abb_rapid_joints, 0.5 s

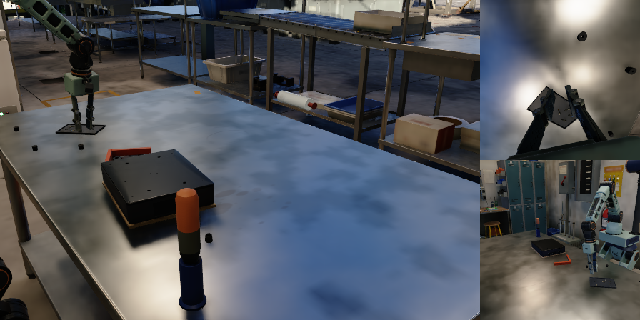R joints -20 43 -1 90 16 46 87, 538 235 48, -4 19 -98, -98 -20 0, 28. Torso joints 280. Base. Camera 83 -1298 532, 55 74 -38, 80 -59 -1
MoveAbsJ [-19.7,42.6,-0.5,90.5,15.9,46.2,87.3], vmax, fine, tool0;
g_MoveTo 27.8;
Set_torso [279.6];
Set_base [0.0,0.0,0.0];

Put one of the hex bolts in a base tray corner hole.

MoveAbsJ [-19.4,46.7,4.0,79.0,6.1,57.4,66.0], vmax, fine, tool0;
